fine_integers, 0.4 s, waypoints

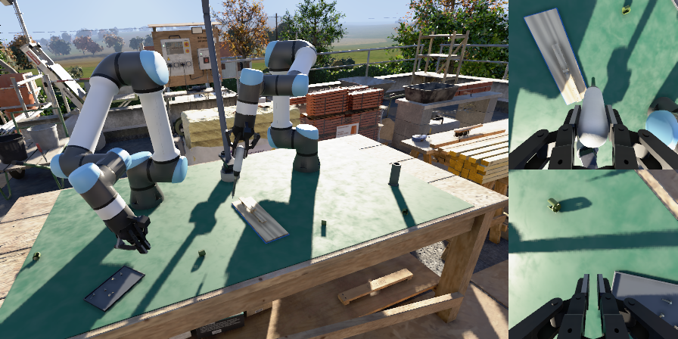R 523 -428 99, 2 33 -94, 78 -60 -20, 10. L 350 -39 280, -2 -22 -98, -19 -96 22, 32. Camera 1313 -317 676, -85 29 -43, 35 94 -5
52348,-42768,9883,-25586,-12193,-2322,1000,35036,-3932,27978,29044,-2780,14,3200

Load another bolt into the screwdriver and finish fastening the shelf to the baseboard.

54021,-51225,8522,-29227,-7824,-614,1000,28504,-2062,26165,31163,-405,200,2218
